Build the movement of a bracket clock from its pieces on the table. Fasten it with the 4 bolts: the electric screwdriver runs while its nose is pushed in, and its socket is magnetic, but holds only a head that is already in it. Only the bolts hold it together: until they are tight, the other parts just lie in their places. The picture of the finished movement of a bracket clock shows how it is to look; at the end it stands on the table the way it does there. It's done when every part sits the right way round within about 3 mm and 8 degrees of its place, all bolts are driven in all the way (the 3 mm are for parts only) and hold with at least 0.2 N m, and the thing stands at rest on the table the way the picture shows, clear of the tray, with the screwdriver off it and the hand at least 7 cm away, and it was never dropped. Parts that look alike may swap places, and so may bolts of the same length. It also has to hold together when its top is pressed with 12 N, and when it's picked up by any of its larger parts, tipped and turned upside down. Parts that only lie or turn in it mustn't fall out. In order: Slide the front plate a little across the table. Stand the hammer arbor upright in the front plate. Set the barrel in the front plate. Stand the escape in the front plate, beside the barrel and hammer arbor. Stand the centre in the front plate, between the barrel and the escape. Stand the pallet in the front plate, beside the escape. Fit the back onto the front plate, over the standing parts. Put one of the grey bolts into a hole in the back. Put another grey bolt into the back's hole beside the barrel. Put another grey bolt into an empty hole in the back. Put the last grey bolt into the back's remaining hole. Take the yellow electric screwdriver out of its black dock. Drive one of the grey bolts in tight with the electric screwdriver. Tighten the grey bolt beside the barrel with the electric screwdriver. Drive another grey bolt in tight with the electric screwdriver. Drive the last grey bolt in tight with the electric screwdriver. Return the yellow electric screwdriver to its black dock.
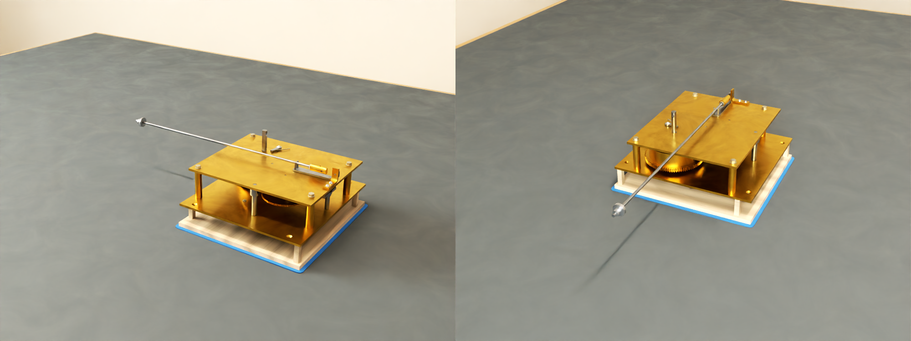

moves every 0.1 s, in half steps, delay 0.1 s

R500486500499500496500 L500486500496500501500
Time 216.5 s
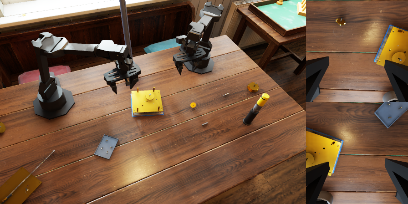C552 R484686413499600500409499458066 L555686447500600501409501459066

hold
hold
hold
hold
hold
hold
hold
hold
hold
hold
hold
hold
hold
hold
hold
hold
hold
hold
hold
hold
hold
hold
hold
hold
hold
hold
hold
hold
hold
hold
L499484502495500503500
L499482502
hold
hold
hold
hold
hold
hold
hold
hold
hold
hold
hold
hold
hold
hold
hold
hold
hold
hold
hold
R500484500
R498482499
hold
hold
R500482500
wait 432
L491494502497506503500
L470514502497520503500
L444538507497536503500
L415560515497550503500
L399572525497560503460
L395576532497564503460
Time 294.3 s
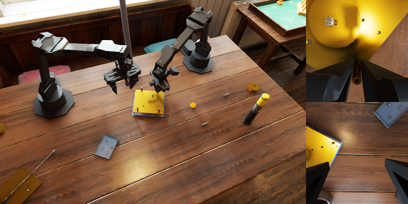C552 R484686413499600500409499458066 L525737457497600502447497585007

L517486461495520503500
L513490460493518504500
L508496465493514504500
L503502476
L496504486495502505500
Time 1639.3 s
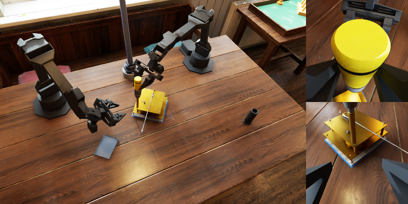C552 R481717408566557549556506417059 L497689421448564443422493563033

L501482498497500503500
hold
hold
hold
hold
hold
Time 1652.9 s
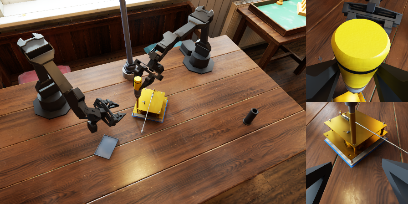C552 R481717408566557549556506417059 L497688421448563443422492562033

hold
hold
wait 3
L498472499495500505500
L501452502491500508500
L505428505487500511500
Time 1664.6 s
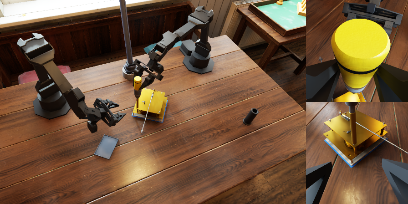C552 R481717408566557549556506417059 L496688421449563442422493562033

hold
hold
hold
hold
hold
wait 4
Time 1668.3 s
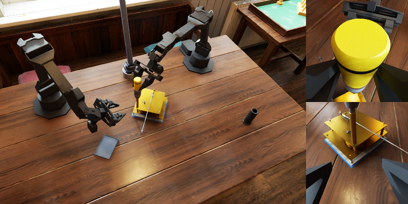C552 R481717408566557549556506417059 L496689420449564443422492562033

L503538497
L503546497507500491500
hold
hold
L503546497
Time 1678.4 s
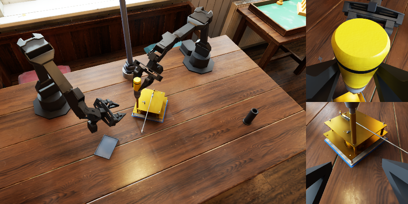C552 R481717408566557549556506417059 L496688420449565443421492561033

L503530497504500495500
L503538497506500493500
L503546497507500491500
L502554499509500490500
L502556499
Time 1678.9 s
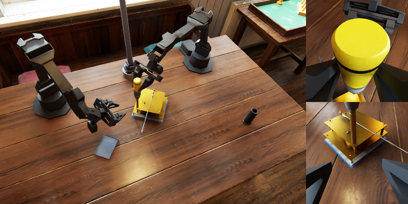C552 R481717408566557549556506417059 L496689420449565443421491561033

hold
hold
hold
hold
hold
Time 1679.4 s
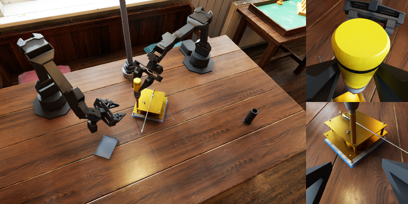C552 R481717408566557549556506417059 L496689420449565443421491561033

hold
hold
hold
hold
hold
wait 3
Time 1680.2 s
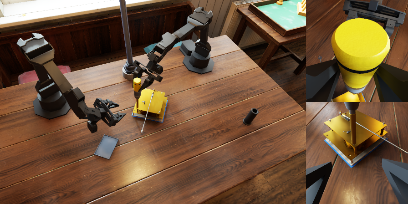C552 R481717408566557549556506417059 L496689420449565443421491561033

hold
hold
hold
hold
hold
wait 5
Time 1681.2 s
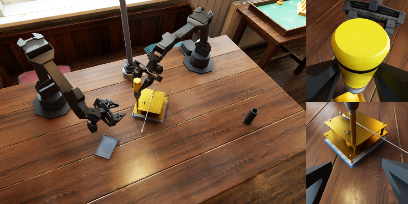C552 R481717408566557549556506417059 L496689420449565443421491561033

hold
hold
hold
hold
hold
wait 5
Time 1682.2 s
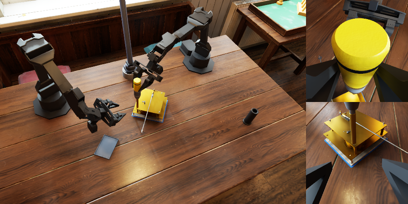C552 R481717408566557549556506417059 L496689420449565443421491561033

hold
hold
L501528498504500495500
L497484495498500501500
L495464496495500505500
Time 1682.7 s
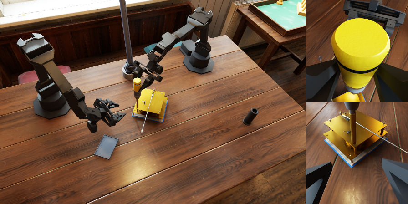C552 R481717408566557549556506417059 L496689420449565443421491561033

L495462496
hold
hold
hold
hold
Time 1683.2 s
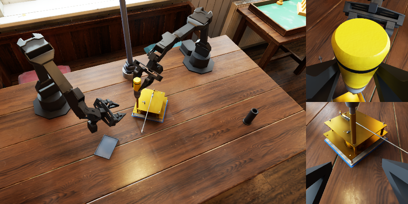C552 R481717408566557549556506417059 L496688419449565443421491561033

hold
hold
hold
hold
hold
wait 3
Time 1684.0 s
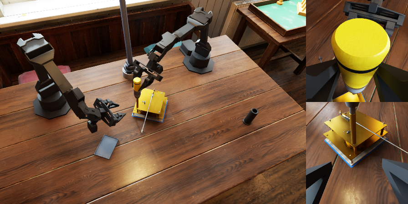C552 R481717408566557549556506417059 L496688419449565443421491561033

hold
hold
hold
hold
hold
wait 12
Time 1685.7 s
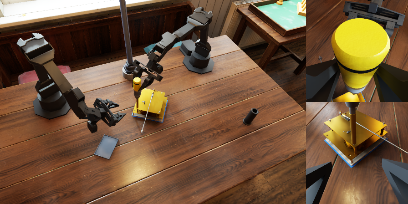C552 R481717408566557549556506417059 L496688419449565443421491561033

hold
hold
hold
hold
hold
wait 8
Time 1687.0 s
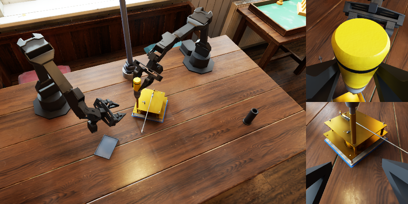C552 R481717408566557549556506417059 L496688419449565443421491561033

hold
hold
hold
hold
hold
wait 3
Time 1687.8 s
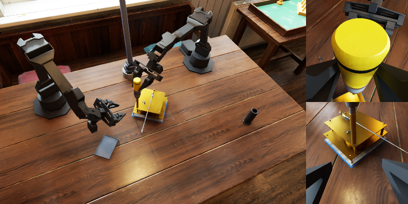C552 R481717408566557549556506417059 L496688419449565443421491561033

hold
hold
hold
hold
hold
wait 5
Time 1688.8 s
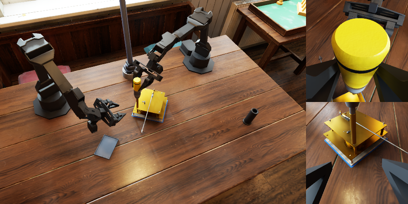C552 R481717408566557549556506417059 L496688419449565443421491561033

hold
hold
hold
hold
hold
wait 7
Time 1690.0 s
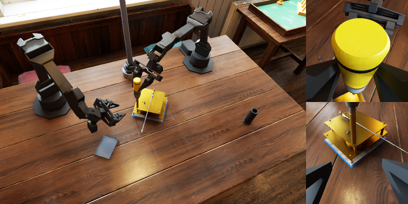C552 R481717408566557549556506417059 L496688419449565443421491561033

hold
hold
hold
hold
hold
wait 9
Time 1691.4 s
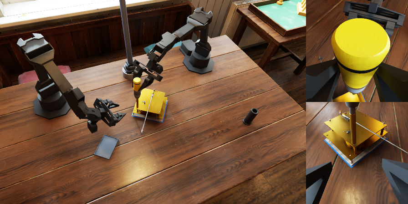C552 R481717408566557549556506417059 L496688419449565443421491561033

hold
hold
hold
hold
hold
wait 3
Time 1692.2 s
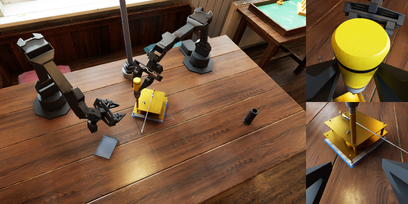C552 R481717408566557549556506417059 L496688419449565443421491561033

hold
hold
hold
hold
hold
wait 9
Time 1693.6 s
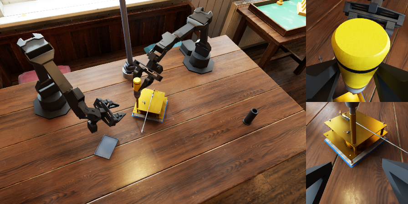C552 R481717408566557549556506417059 L496688419449565443421491561033

hold
hold
hold
hold
hold
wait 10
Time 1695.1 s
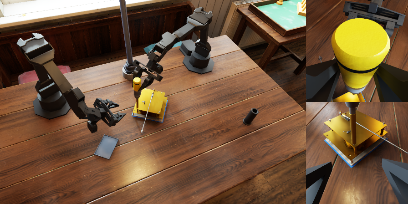C552 R481717408566557549556506417059 L496688419449565443421491561033

hold
hold
hold
hold
hold
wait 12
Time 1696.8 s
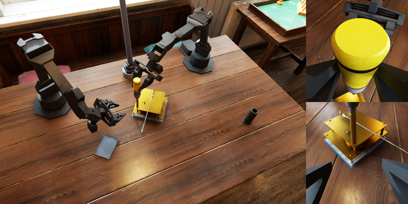C552 R481717408566557549556506417059 L496688419449565443421491561033

hold
hold
hold
hold
hold
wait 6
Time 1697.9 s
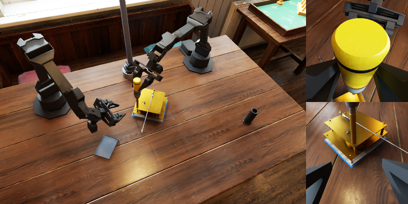C552 R481717408566557549556506417059 L496688419449565443421491561033

hold
hold
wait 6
L498452499491500508500
L503416503487500511500
L508396509484502512500
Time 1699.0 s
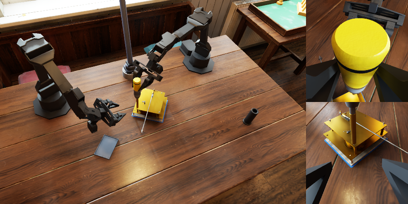C552 R481717408566557549556506417059 L496688419450565443421491561033

L510396517479504515500
L512404524475506516500
L513424527475506516500
L510442524
L507446519485504510500
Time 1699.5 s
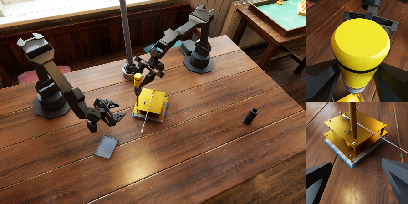C552 R481717408566557549556506417059 L497683421446560440423493563033

L504446514
L502450507490502507500
L501452504491500508500
hold
hold
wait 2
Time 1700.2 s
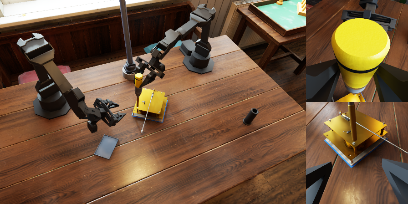C552 R481717408566557549556506417059 L497685422445558440423494564033

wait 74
L499452502
hold
hold
hold
hold
hold
hold
hold
hold
hold
hold
hold
hold
hold
hold
hold
hold
hold
hold
hold
hold
hold
hold
hold
hold
L499454502
L496468501495500505500
L494482500497500503500
L492486500
hold
L496470501495502505500
L499454504492502506500
